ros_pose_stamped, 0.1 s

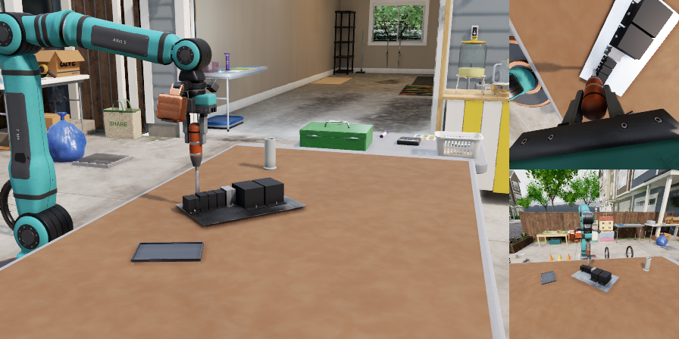R 589 -26 195, 1 0 -100, 100 -9 1, 35. Camera 1116 -1372 475, -25 94 -25, 97 26 0
pose: {position: {x: 0.5895, y: -0.0264, z: 0.1954}, orientation: {x: 0.737, y: 0.676, z: 0.003, w: 0.003}}
gripper: {position: 0.0346}

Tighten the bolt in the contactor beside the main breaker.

pose: {position: {x: 0.5863, y: -0.0288, z: 0.1963}, orientation: {x: 0.737, y: 0.676, z: 0.002, w: 0.002}}
gripper: {position: 0.0246}
